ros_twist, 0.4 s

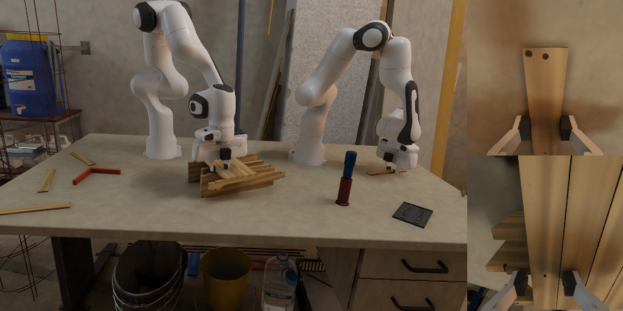R 462 -63 112, 0 -1 -100, -45 89 -1, 39. L 155 737 14, 1 0 -100, 95 33 0, 30. Camera 1473 -35 515, -94 2 -33, 0 100 5

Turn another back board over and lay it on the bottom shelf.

right_twist: {linear: {x: -0.001, y: 0.000, z: 0.034}, angular: {x: -0.01, y: -0.02, z: -0.04}}
right_gripper: {position: 0.044}
left_twist: {linear: {x: 0.002, y: -0.001, z: 0.042}, angular: {x: 0.00, y: 0.00, z: -0.02}}
left_gripper: {position: 0.000}
